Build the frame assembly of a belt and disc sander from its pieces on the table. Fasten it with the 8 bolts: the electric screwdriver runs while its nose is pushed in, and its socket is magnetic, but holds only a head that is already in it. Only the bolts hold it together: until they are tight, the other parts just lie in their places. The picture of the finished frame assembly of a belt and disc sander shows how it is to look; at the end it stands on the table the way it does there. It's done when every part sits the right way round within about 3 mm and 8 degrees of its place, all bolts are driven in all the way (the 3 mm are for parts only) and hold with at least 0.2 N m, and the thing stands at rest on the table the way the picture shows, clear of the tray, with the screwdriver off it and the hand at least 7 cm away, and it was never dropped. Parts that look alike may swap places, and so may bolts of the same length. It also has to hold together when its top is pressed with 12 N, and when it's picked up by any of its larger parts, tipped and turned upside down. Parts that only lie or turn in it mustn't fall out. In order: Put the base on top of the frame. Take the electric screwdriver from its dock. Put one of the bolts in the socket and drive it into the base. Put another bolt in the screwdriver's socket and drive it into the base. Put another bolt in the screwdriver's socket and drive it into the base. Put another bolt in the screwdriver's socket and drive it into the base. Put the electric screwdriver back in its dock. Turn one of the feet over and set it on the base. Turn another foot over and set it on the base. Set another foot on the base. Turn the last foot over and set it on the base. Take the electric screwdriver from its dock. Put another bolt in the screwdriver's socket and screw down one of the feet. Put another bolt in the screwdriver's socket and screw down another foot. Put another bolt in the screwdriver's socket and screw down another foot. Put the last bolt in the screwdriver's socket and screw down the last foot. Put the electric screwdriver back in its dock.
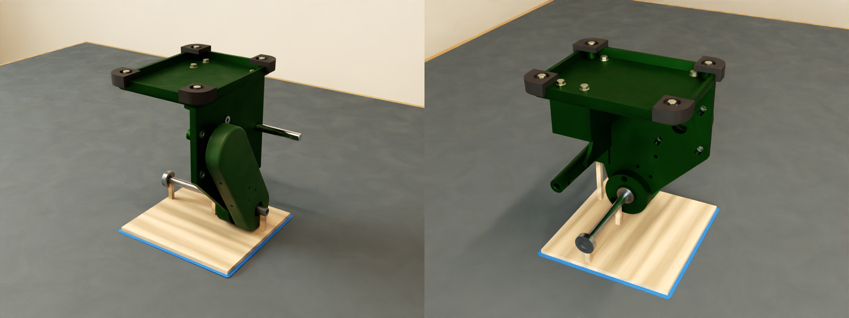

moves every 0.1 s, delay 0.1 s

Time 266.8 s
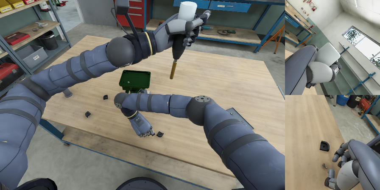C550 R506653322519597514562500421009t517530606i518564608m506544574r490540566l479539560e546583305 L539530328592491463465519408000t536435603i520465574m506467573r491472570l480472568e414572317 E507550

R500496499504504499500
R500492499507508499500
R500492499510511499500
R499495498512513499500
R499497498513514499500 Ll499489480
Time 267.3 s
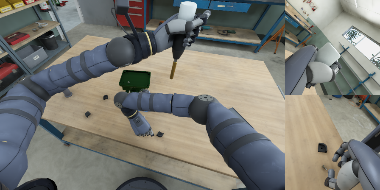C550 R506650322524594525548511413010t517530606i518565608m506544574r490540566l479539560e549582306 L539530328592491463465519408000t536435603i520465574m506467573r491472570l479472568e414572317 E507550

R500498498513514498500
R499498499512514499500 Lt497490494
R499498499511514500500
R500498499511515499500
R500498498512515499500
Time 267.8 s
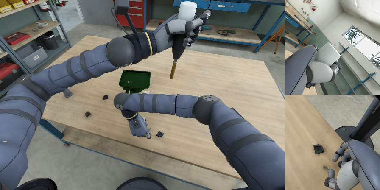C550 R506649322534587537526529408010t517530606i518565608m506544574r490540566l479539560e551583306 L539530328592491463465519408000t537435603i520465574m506467573r491472570l480472568e414572317 E507550

R499497498511514500500 Lt497490493
R499497499511515501500
R499498500511515501500
R500498499510515501500
R500498499510516502500
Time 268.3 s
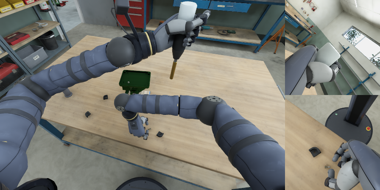C550 R506647322545578543500549413010t517530606i518565608m506544574r490540566l479539560e554584305 L539530328592491463465519408000t536435602i520465574m506467573r491472570l480472568e414572317 E507550

R500498500510516502500
R500498500509516502500
R499498500509516502500 Lm499488482
R499498501509516502500 Ll499489479
R500497500509516502500
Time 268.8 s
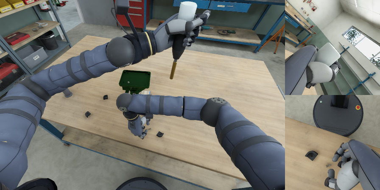C550 R506646322557572540470564429010t517530606i518565608m506544574r490540566l479539560e558585305 L539530328592491463465519408000t536435602i520465574m505467573r491472570l480472568e414572317 E507550

R500497500509516502500
R500498500508516503500
R500498500508516503500 Lm500488482
R501498501508516503500
R501498501507516504500
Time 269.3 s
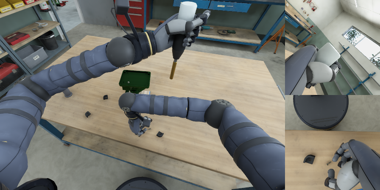C550 R506645322564569534449571451010t517530606i518565608m506544574r490540566l479539560e561586304 L539530328592491463465519408000t536435602i520465574m505467573r491472570l480473568e414572317 E507550

R501497501507517504500 Ll499488480
R500497500507517503500 Lt497491494
R501498500507517503500
R501498501507516504500
R501498501507516505500
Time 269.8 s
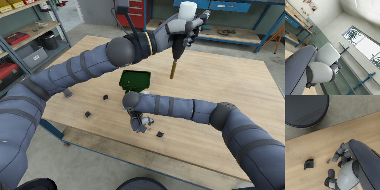C550 R507644322568570520432571483010t517530606i518565608m506544574r490540566l479539560e566589302 L539530328592491463465519408000t536435602i520465574m505467573r491472570l480472568e414572317 E507550

R502498501507517504500 Lt498491495
R502498501506517504500e508501498
R501499501506517504500 Ll498489480
R501499502506517505500
R502500501506517505500
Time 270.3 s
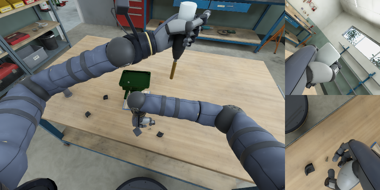C550 R508643322567574508426566512010t517530606i518565608m506544574r490540566l479539560e570590301 L539530328592491463465519408000t537435603i520465574m505467573r491472570l480473568e414572317 E507550

R502499501506517505500
R502499501506517505500
R502500501506516505500 Ll499488480
R503500501505516505500
R502500500505517506500 Lr499486480
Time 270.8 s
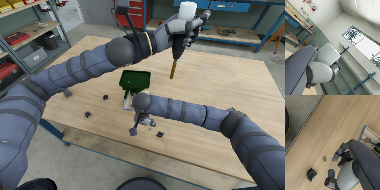C550 R509643323560580495429555543010t517530606i518565608m506544574r490540566l479539560e574593298 L539530328592491463465519408000t537435603i520465574m505467573r491472570l480472568e414572317 E507550

R502501500506517506500 Lt497490494
R503501501506517505500
R503501500505517505500
R502500500505516506500 Lm500488482
R502501501505516506500
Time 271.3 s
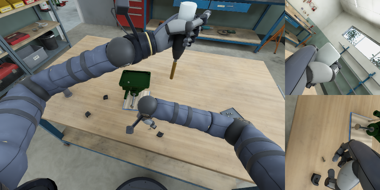C550 R510644323545588486444541572010t517530606i518565608m506544574r490540566l479539560e579599293 L539530328592491463465519408000t537435603i520465574m505467573r492472570l480472568e414572317 E507550

R502501501505517506500 Lt497490493
R502501500505517507500
R502501500505516507500
R503502499505516506500e506507492
R503502499506517506500
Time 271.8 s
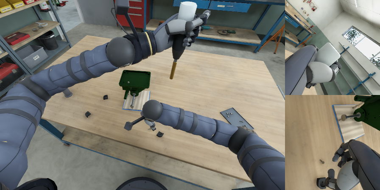C550 R510645323528594482466527590010t517530606i518565608m506544574r490540566l479539560e582603287 L539530328592491463465519408000t537435602i520465574m506467573r492472570l480472568e414572317 E507550

R502501500506516507500 Lr498486480
R502501500505516507500
R502502499505516507500
R502502499505516507500
R502501499506516507500
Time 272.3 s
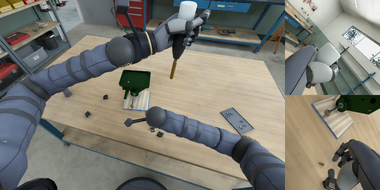C550 R511646323512598486490516598010t517530606i518565608m506544574r490540566l479539560e584608282 L539530328592491463465519408000t537435602i520465574m506467573r491472570l480472568e414572317 E507550

R502501499506516507500
R502502498506516508500
R502502498506516508500e502509487
R502502499506516508500
R501502499506516508500 Ll498489481
